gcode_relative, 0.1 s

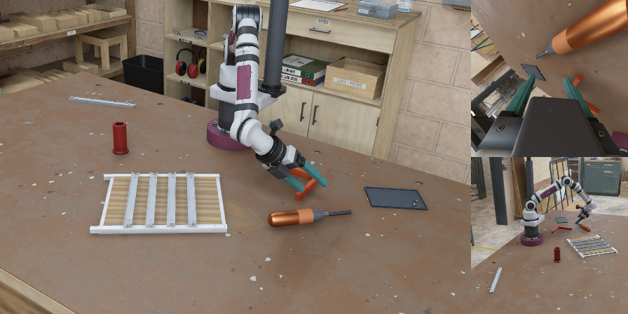R 248 374 83, -58 47 -66, -6 -84 -54, 60. Camera 1260 738 690, -77 -44 -46, -52 85 6

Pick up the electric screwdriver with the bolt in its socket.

G91 G1 X8.5 Y1.8 Z0.2 A-2.8 B4.6 C-4.3 S59.9
